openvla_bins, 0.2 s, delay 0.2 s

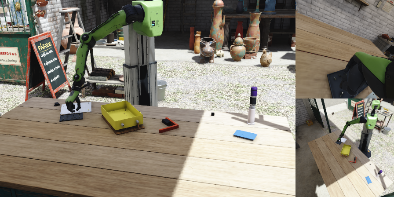R -468 88 1973, 18 95 25, -56 30 -77, 2, tips 18 34 106, 18 60 108, 6 43 75, -10 40 66. Base. Camera 1590, -3 -93 -37

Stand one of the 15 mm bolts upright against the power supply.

128 131 131 127 129 126 6 128 128 128 128 128 128 128 128 128 128 128 128 128 128 128
